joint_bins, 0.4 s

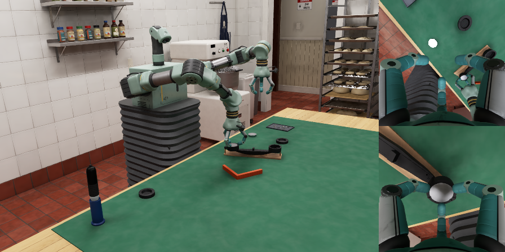R joints 107 -7 -129 90 -84 60 30, 453 70 55, 0 0 -100, -81 -59 0, 47, tips 0 -33 133, 27 15 133, -27 15 133. L joints 117 63 -101 104 -119 125 -3, 444 376 270, 0 -1 -100, 100 0 0, 56, tips 0 36 137, 31 -18 137, -31 -18 138. Torso joints 305. Base. Camera 1351 -1278 671, -63 72 -30, 76 65 -5

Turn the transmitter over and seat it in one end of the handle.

142 132 137 132 136 140 119 101 128 127 130 131 129 130 125 130 131 128 128 128 128 128 128 128 102 128 128 128 128 128 128 128 128 128 128 128 128 128
